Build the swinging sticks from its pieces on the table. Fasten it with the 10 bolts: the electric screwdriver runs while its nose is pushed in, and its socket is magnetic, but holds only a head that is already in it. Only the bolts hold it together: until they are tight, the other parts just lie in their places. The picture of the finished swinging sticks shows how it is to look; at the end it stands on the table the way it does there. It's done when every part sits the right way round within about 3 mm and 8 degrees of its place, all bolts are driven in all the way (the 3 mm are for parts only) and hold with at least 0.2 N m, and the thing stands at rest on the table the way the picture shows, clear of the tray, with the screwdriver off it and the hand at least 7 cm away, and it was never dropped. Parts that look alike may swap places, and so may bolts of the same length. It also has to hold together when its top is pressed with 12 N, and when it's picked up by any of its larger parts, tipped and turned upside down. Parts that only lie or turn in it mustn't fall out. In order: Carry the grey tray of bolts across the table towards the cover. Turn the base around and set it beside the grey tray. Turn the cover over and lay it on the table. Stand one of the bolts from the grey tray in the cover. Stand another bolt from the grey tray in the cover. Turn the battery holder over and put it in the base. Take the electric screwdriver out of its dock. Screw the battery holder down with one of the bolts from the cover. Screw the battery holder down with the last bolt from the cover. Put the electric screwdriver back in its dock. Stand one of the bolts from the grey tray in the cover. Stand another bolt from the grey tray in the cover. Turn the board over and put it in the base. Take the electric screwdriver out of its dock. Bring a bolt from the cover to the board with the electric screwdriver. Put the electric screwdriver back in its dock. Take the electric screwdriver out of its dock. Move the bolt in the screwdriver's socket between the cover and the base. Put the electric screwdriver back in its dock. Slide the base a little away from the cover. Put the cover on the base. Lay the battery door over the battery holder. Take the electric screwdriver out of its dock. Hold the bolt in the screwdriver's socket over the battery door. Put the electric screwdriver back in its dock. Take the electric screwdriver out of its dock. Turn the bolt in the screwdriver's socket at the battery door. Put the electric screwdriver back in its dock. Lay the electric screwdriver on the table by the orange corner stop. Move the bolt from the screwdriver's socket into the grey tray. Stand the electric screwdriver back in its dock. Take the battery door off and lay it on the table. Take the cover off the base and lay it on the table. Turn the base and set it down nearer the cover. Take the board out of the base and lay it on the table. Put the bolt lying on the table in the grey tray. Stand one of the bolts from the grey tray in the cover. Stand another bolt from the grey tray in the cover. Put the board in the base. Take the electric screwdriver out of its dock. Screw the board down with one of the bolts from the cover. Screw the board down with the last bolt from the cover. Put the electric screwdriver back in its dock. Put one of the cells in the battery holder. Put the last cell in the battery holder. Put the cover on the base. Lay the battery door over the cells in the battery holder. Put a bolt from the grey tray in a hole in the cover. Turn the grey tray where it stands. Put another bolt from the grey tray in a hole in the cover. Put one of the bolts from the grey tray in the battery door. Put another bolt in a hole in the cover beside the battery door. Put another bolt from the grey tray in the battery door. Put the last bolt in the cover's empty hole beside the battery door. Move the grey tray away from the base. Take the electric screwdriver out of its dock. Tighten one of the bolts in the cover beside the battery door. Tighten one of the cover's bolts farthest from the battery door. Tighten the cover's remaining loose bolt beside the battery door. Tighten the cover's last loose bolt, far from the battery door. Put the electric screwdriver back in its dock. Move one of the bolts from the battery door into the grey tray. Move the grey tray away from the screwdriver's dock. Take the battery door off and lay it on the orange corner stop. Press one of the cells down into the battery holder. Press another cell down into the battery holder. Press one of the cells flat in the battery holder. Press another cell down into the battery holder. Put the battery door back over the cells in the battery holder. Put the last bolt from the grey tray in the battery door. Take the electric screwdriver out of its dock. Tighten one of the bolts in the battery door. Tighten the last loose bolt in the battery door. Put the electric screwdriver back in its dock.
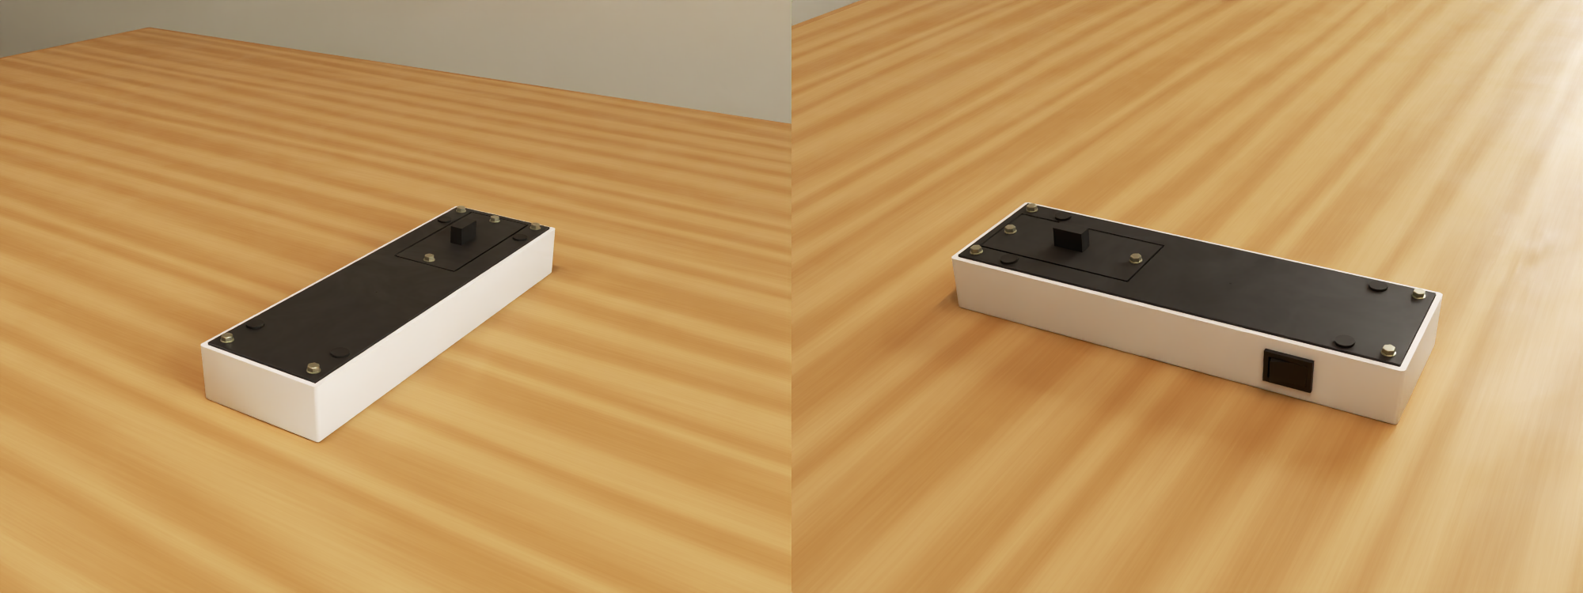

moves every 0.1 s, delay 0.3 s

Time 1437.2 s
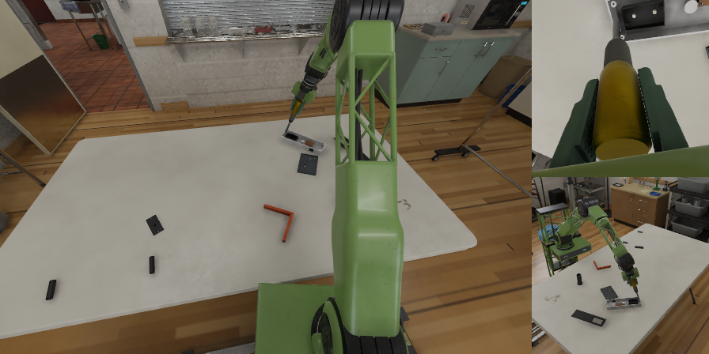C548 R536642495468595501581528449034e553523394 E502548

hold
hold
hold
hold
hold
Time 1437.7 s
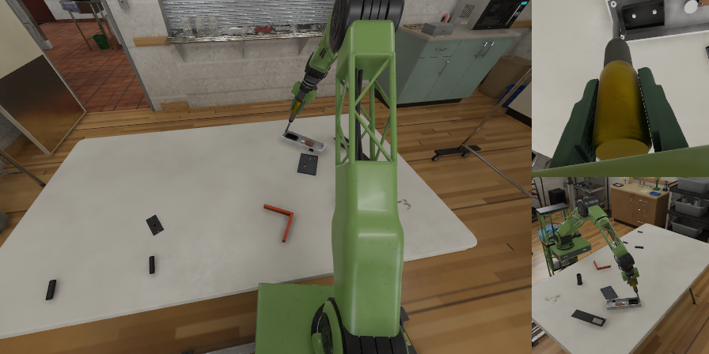C548 R536642495468595501581528449034e553523394 E502548

hold
hold
hold
hold
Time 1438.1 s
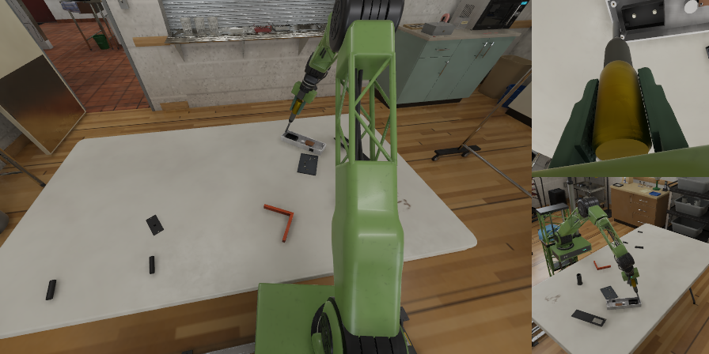C548 R536642495468595501581528449034e553523394 E502548

hold
hold
hold
hold
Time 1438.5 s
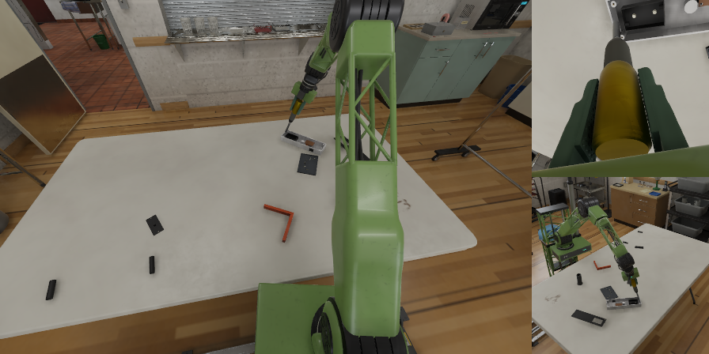C548 R536642495468595501581528449034e553523394 E502548

hold
hold
hold
hold
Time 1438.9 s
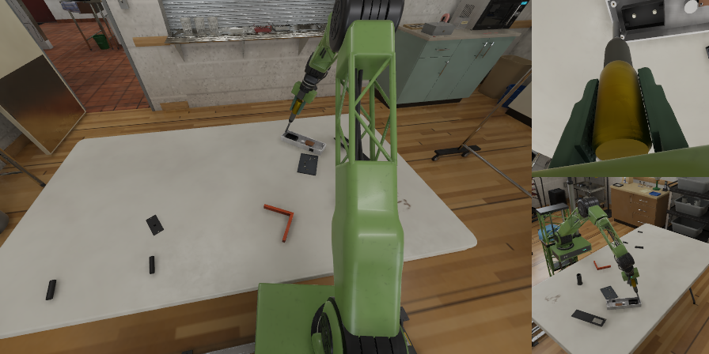C548 R536642495468595501581528449034e553523394 E502548

hold
hold
hold
hold
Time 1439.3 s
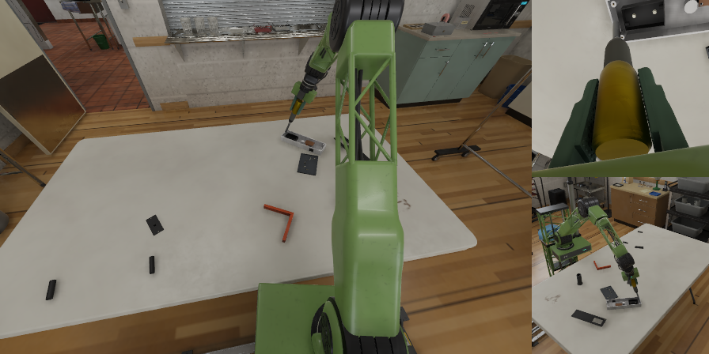C548 R536642495468595501581528449034e553523394 E502548

hold
hold
hold
hold
hold
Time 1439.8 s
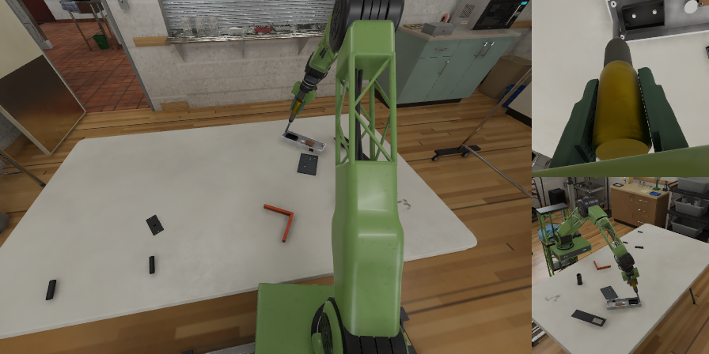C548 R536642495468595501581528449034e553523394 E502548

hold
hold
hold
hold
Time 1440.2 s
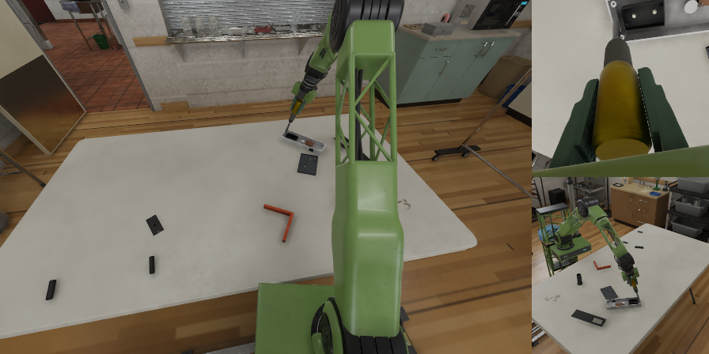C548 R536642495468595501581528449034e553523394 E502548

hold
hold
hold
hold
